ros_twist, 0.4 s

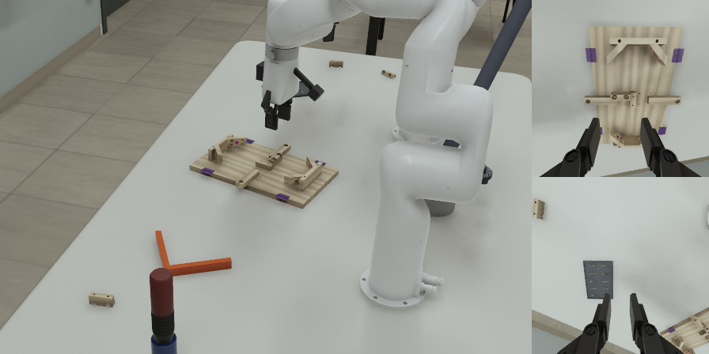R 349 -496 207, 0 1 -100, -56 83 1, 25. L 381 -52 145, 1 0 -100, 28 96 1, 52. Camera 65 1464 896, 19 -84 -51, -97 -24 4

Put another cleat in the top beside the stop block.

right_twist: {linear: {x: -0.009, y: -0.219, z: -0.070}, angular: {x: 0.01, y: -0.01, z: -0.32}}
right_gripper: {position: 0.025}
left_twist: {linear: {x: 0.000, y: 0.001, z: 0.002}, angular: {x: 0.00, y: 0.00, z: 0.00}}
left_gripper: {position: 0.052}
